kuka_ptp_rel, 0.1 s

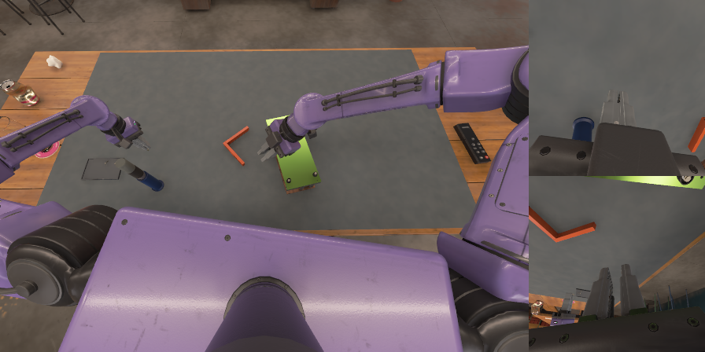R joints 117 16 46 110 -26 -32 -74, 386 48 184, -17 51 -84, -81 -56 -18, 14. L joints 129 91 25 95 -65 -70 58, 411 508 87, 7 -15 -99, 61 -78 16, 2. Torso joints 799. Base. Camera 106 8 729, 36 5 -93, 14 -99 0

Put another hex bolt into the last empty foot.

R: PTP_REL {A1 -0.71, A2 -0.72, A3 -0.50, A4 -0.03, A5 1.24, A6 4.34, A7 2.48}
L: PTP_REL {A1 -0.88, A2 -2.92, A3 -0.36, A4 1.71, A5 0.79, A6 2.04, A7 5.07}
L: GRIP(0.0)
